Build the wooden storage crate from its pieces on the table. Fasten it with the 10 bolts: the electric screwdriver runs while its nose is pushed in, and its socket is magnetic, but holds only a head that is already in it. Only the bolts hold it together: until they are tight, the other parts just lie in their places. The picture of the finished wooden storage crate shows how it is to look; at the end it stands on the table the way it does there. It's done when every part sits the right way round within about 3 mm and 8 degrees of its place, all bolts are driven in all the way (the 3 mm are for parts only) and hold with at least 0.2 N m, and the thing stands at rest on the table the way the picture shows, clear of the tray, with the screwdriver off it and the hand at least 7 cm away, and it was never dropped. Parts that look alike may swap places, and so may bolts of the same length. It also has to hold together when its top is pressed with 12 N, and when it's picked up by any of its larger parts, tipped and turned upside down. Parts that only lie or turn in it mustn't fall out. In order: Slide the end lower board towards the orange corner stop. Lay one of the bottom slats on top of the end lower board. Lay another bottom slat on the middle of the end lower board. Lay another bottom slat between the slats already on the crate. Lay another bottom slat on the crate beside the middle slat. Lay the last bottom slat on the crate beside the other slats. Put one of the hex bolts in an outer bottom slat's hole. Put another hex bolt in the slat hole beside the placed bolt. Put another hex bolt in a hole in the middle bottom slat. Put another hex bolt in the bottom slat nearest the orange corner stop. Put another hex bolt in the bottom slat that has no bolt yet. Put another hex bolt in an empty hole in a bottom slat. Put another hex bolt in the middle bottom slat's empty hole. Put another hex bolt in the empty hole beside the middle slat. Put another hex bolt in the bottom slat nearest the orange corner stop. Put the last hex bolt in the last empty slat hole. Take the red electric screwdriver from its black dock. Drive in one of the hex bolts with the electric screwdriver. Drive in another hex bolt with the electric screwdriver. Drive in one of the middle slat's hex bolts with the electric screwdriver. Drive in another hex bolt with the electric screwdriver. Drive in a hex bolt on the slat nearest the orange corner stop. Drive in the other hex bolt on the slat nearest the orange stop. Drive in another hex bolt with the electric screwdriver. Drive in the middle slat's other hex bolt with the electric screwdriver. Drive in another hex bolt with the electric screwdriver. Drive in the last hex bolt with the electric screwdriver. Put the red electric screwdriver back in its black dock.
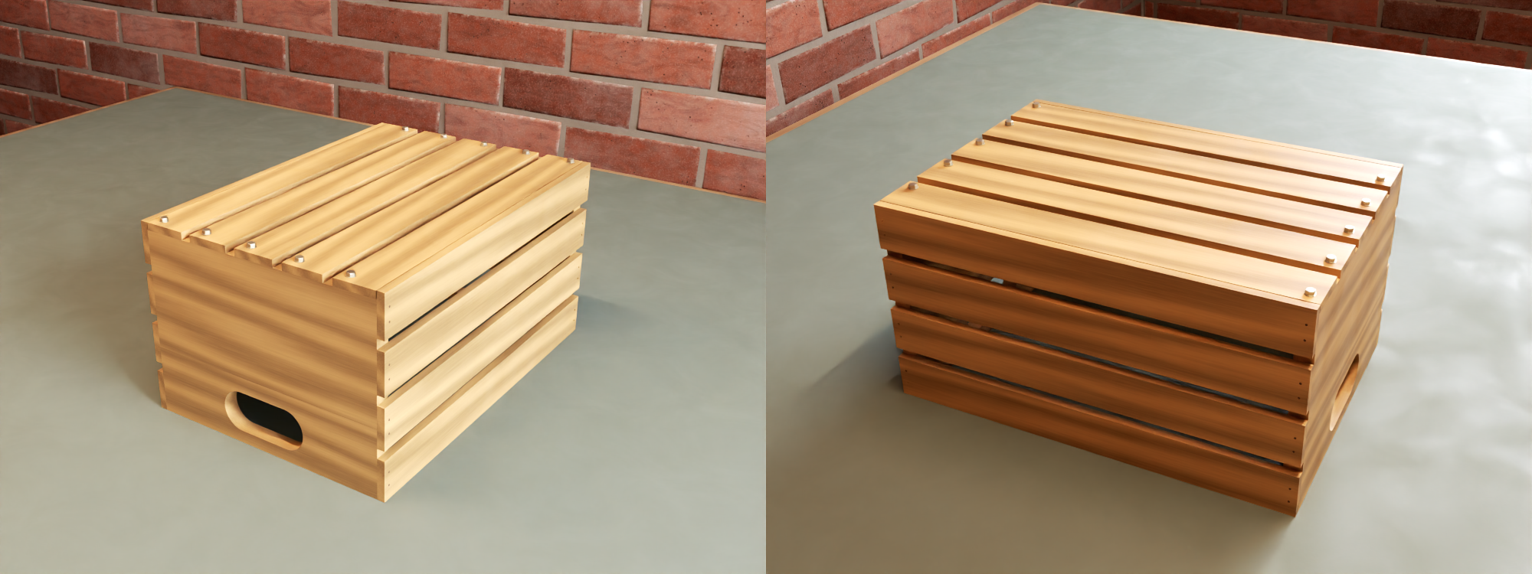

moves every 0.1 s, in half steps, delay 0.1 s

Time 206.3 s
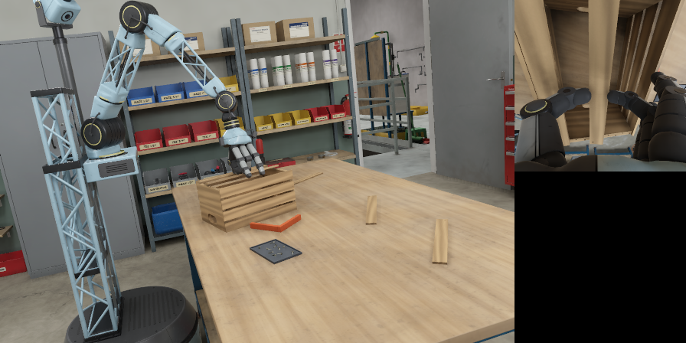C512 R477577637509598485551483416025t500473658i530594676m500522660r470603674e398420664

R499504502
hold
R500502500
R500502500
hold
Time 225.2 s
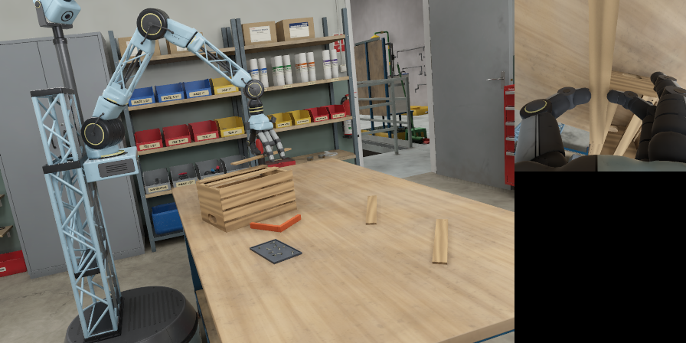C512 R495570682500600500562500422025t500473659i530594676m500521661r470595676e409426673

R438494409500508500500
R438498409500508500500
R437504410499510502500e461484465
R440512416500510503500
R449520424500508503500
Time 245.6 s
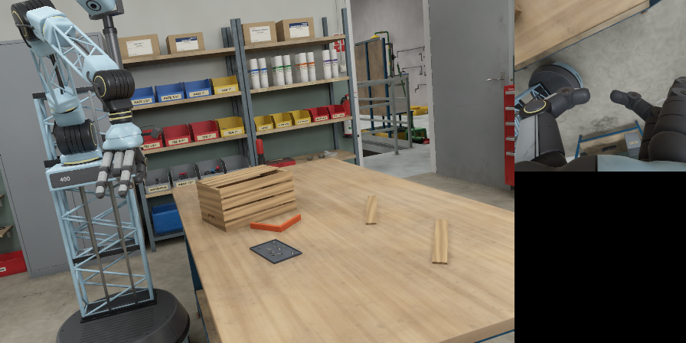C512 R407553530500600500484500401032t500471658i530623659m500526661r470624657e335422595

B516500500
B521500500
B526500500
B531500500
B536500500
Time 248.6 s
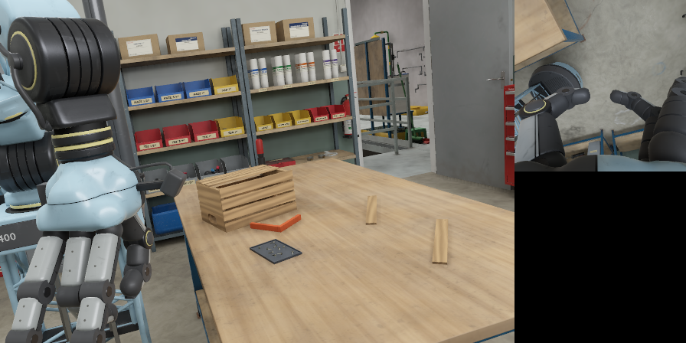C512 R456553355500600500483500401032t500471658i530623659m500526661r470624657e383422421

B556500499
B552500500
B548500500
B544500500
B539500500
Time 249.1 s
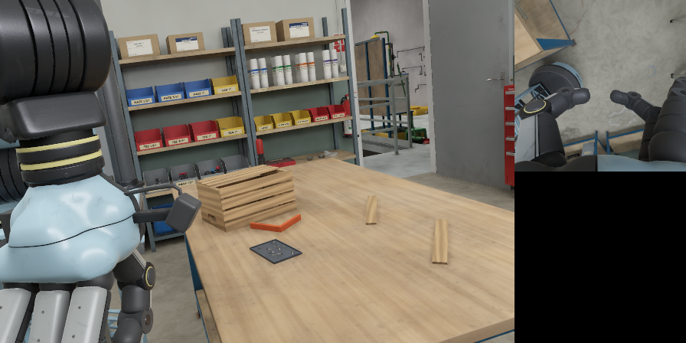C512 R464553325500600500483500401032t500471658i530623659m500526661r470624657e392422389

B535500500
B530500500
B525500500
B519500500
B514500500
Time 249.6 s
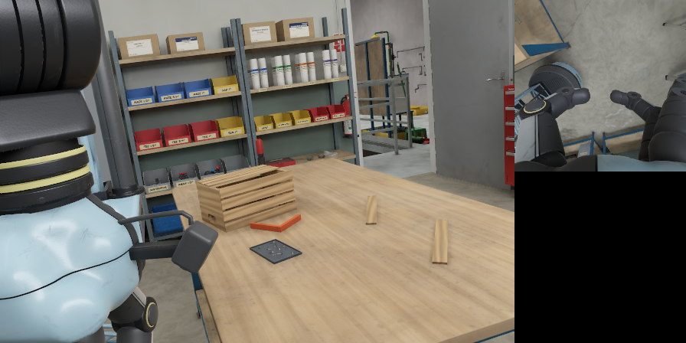C512 R468553309500600500483500401032t500471658i530623659m500526661r470624657e396422374

B509500500
B505500500
R500500503 B501500503
R508500506500498500500 B500500509
R518498513500496500500 B499500516
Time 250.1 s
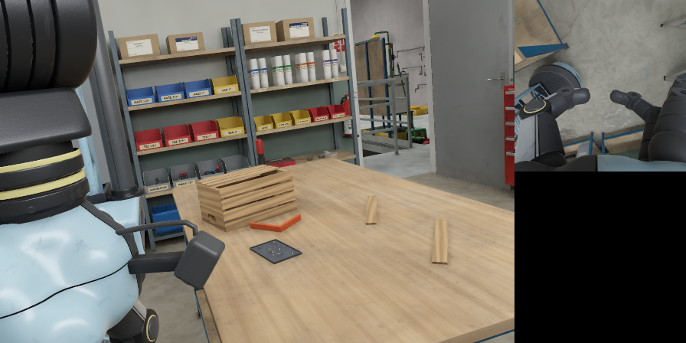C512 R470553306500600500484500401032t500471658i530623659m500526661r470624657e398422372

R529500519500494500500 B500500523
R530500523500494500500 B500500529
R532500524500494500500 B500500536
R529500524500494500500 B500500542
R529498527500494500500 B500500549
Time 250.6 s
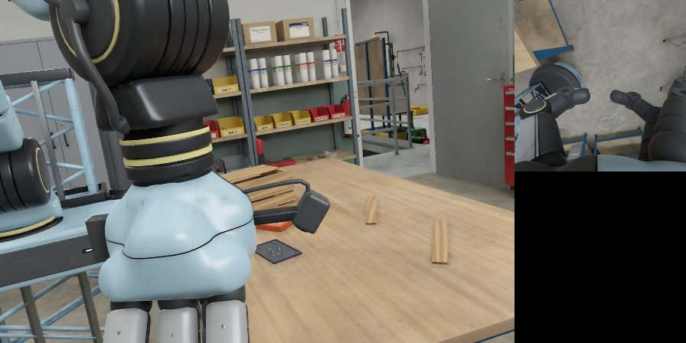C512 R489553321500600501497501400032t500471658i530623659m500526661r470624657e408423375

R528498526500494500500 B500500554
R523500525499494502500 B500500559
R519500524 B500500563
R518500523498496499500 B500500568
R513498522500496497500 B500500572
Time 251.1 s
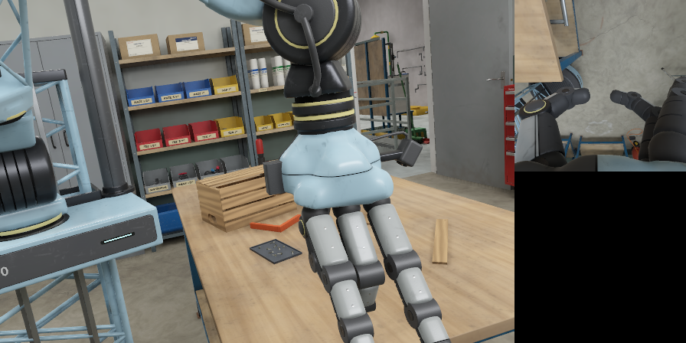C512 R523553360500600500525500403032t500471658i530623659m500526661r470624657e431423390

R510498522500496500500 B500500575
R510500519500496500500 B500500577
R507500516 B500500579
R503500513500498500500 B500500580
R502498510 B500500581
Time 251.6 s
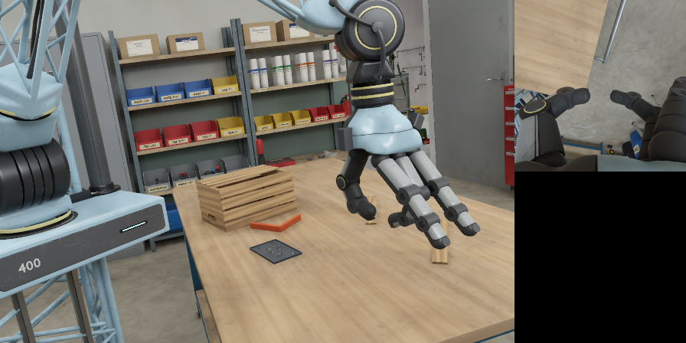C512 R546553412500600500554500416032t500471658i530623659m500526661r470624657e449423412

R502500507 B499500581
B500500581
B500500580
R500500497 B500500578
R500500494 B500500576
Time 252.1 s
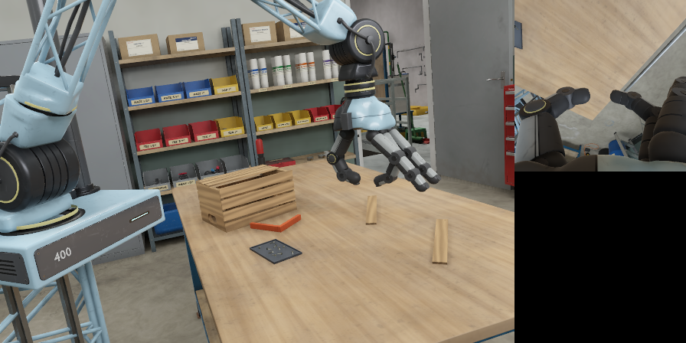C512 R551553466500600500577500436032t500471658i530623659m500526661r470624657e459423437

R499498489 B500500573
R503500484500502500500 B500500569
R503500481500504500500 B500500565
R505500478501504498500 B500500561
R506498477501504498500 B500500556
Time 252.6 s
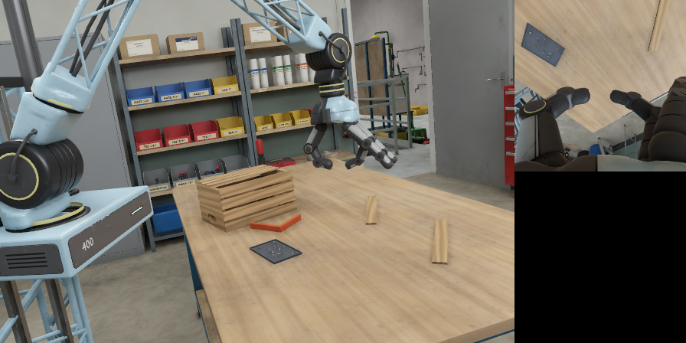C512 R544553509500600500590500457032t500471658i530623659m500526661r470624657e461423458

R506498474500504500500e501500483 B500500551
R510500472500504500500 B500500545
R512500471500506500500 B500500539
R511500468500506500500 B500500533
R513500466502506501500 B500500526
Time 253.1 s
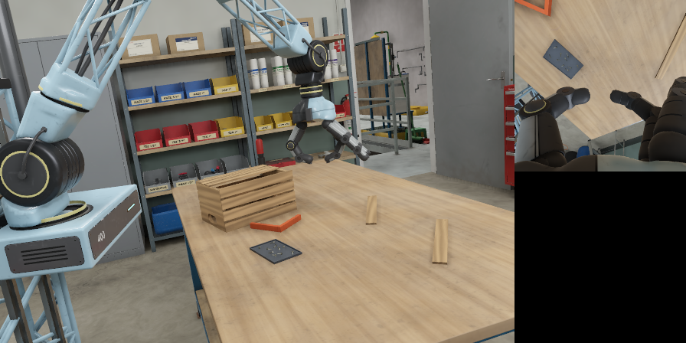C512 R536553531500600500595500468032t500471658i530623659m500526661r470624657e460423469

R517500464502506501500 B500500519
R518500463500506500500 B500500512
R515498463500506500500 B500500506
R514498465500506500500
R513500469
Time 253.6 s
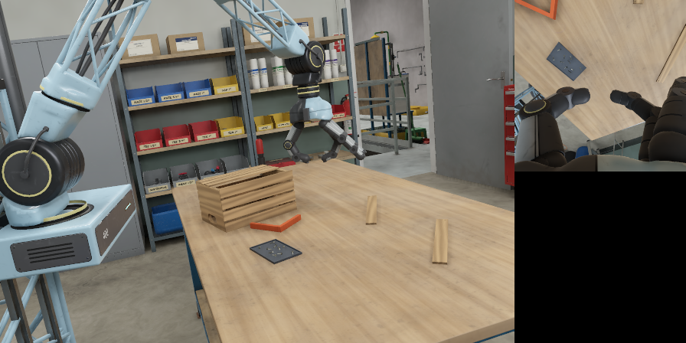C512 R536553530500600500595500468032t500471658i530623659m500526661r470624657e459422468

R508502481500504500500
R503500490
hold
hold
hold
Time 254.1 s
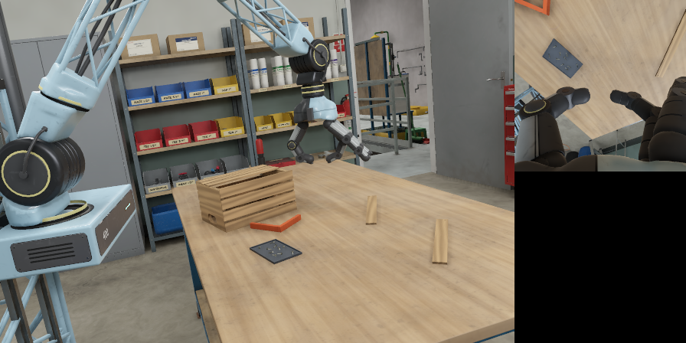C512 R538553526500600500594500466032t500471658i530623659m500526661r470624657e459422467

hold
R500500500
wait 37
R506500500t500498500m500502500
R521500497t500495500m500505500
R544508495500502500500
R565524492
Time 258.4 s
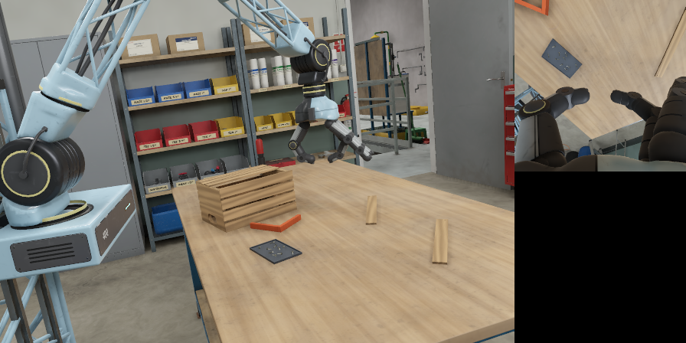C512 R541553526500600500594500466037t500469658i530623659m500529661r470624657e462424467

R577542489500502500500
R584554490500502500500
R587560490
R587564490500504497500
R588564488e564576504
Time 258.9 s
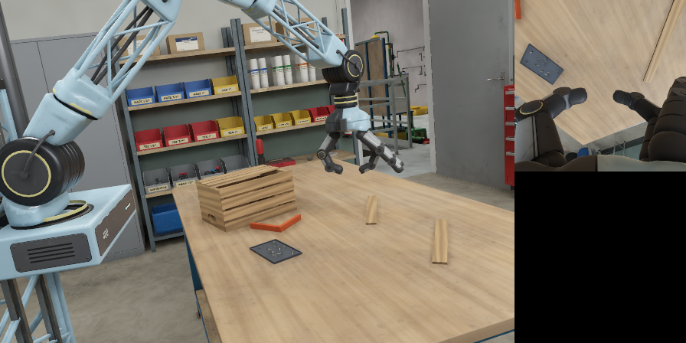C512 R562566523499600500593501464041t500467658i530623659m500531661r470624657e480441470

R586564488
R586568488501502498500
R584568490
R587568490500502497500
R587570490500504497500
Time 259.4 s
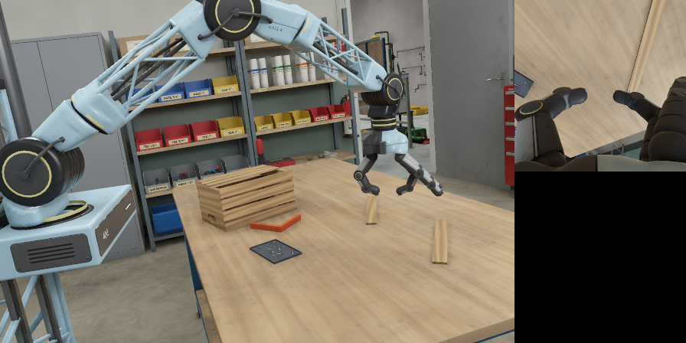C512 R585584521499600500592501462041t500466658i530623659m500531661r470624657e496465472

R583572491
R581574490500502497500
R577572489
R566568493500502497500e526608532
R554560495
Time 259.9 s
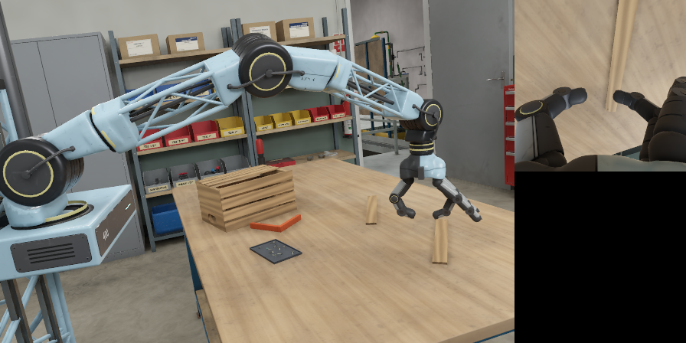C512 R606603518498600500592502460041t500466658i530623659m500531661r470624657e507496479

R535546498501502496500
R520534498
R508514499
R503504500498500499500
hold
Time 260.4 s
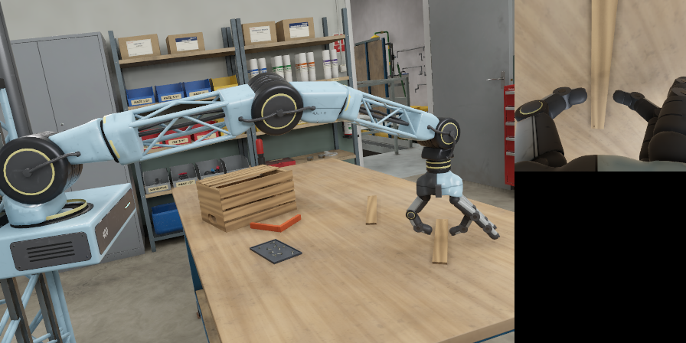C512 R613612517500600500591501459041t500466658i530623659m500531661r470624657e508508482

hold
R500498500
hold
hold
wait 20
R500506500
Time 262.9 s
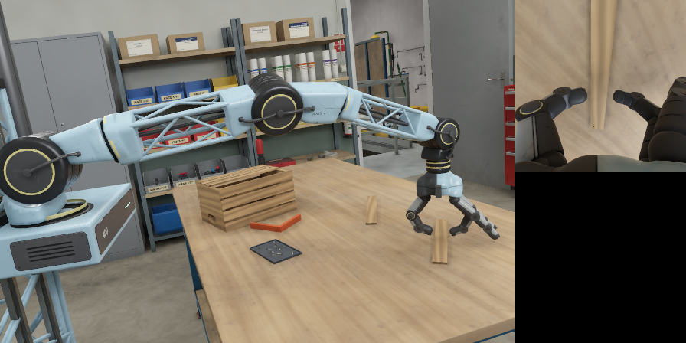C512 R613612517500600500591500459041t500466658i530623659m500531661r470624657e508508482

R499516502
R500522503
R502520501
R500516500
R498514499
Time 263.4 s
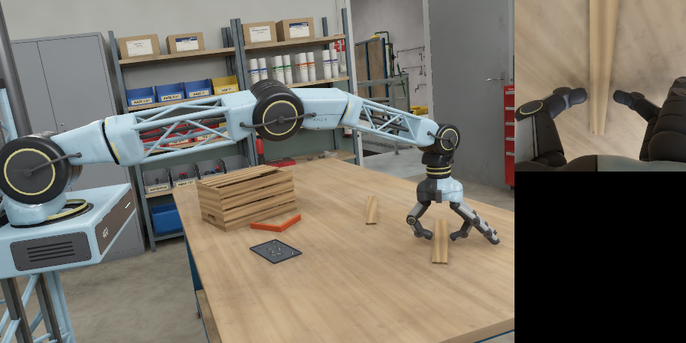C512 R613616518500600500591500459041t500466658i530623659m500531661r470624657e509511483

R500508500
hold
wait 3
Rt500505500i500502498m500497500
Rt500508500m500494500
hold
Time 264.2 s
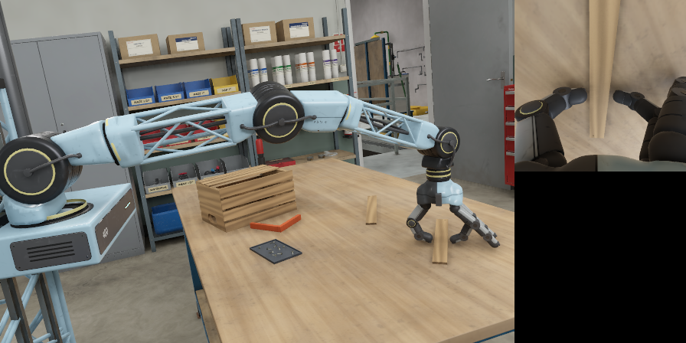C512 R613617518500600500591500459039t500468658i530623659m500530661r470624657e509513483

Rm500494500
Rm500494500
Rt500497500m500494500
Rm500494499
Rt500501499i500502498m500496498r500500501
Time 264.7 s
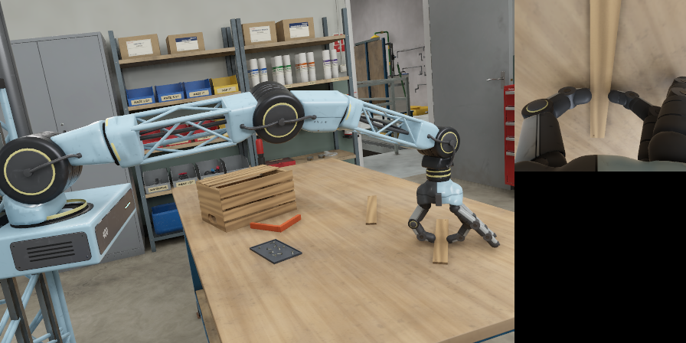C512 R613617518500600500591500459026t500473658i530622659m500522661r470624657e509513483

Rt500507496i500499501m500490494r500496504
Rt500513494i500496504m500484490r500493506
Rt500513493i500492506m500481489r500493506
Rt500515493i500491507m500479489r500492506
Ri500492506r500492506
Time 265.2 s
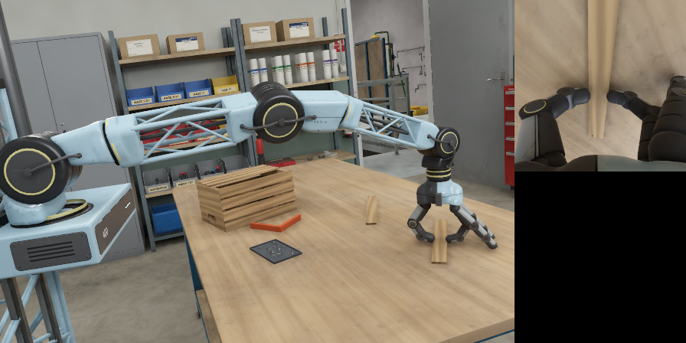C512 R613617518500600500591500458025t500472658i530617663m500521660r470619662e509513483

Ri500492505r500492506
Rr500492505
Ri500493504r500492505
Ri500492505r500492505
Ri500492505r500492505
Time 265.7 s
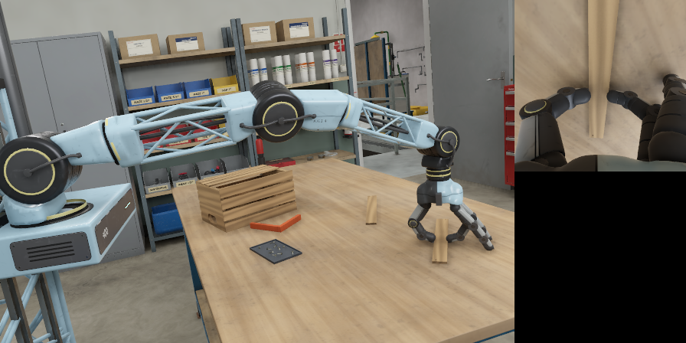C512 R613617517501600500591499458025t500472659i530610668m500521661r470610668e509512483

Ri500492505r500492505
Ri500492505r500492505
Ri500492504r500492504
Ri500493504r500493504
hold
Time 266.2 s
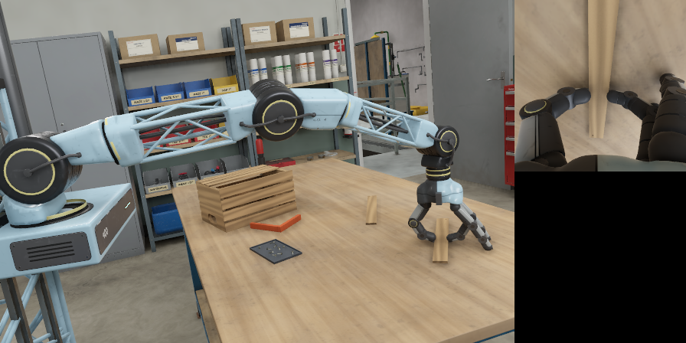C512 R614617517501600499591498458025t500472659i530606671m500521661r470606671e509511483

Ri500492504r500493504
R489494507i500493504
R481478513502502504500r500494503
R467464524502506504500i500493503r500495503
R455454535502512501500r500497501
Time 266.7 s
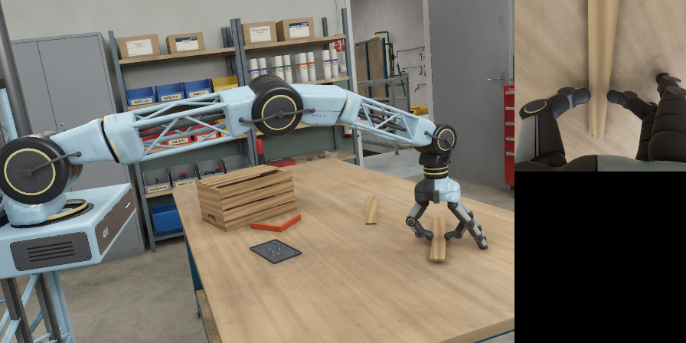C512 R611614519501600499590499457025t500472659i530600674m500521661r470600674e508504483

R440452546502516501500i500497501r500497501
R431450554500516503500i500498501
R426454558500516503500i500498501r500497501
R423458561502518501500
R421462559500518500500
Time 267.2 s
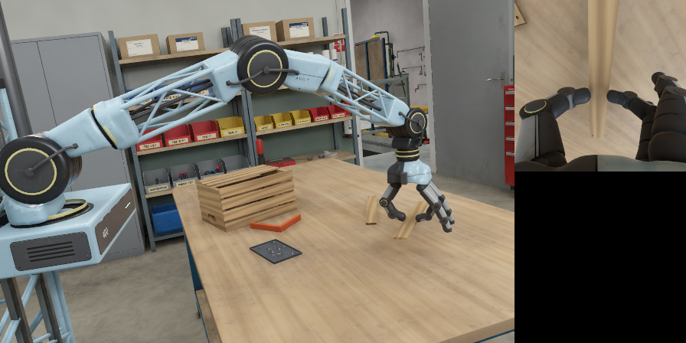C512 R594602533500600500583500445025t500472659i530595676m500521661r470596676e500479487

R422466562499516502500e463436529
R422468565500516503500
R420468564500516503500
R420466564500516503500
R422468562499514502500
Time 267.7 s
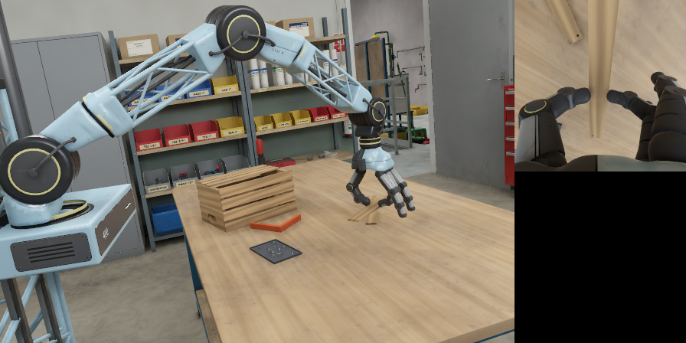C512 R573593549500600500573500432025t500472659i530595676m500521661r470595676e489462496

R422472562500514500500
R420472564500514500500
R419470565500512503500t500515492e457462532
R420472564500512503500
R420476561499512502500
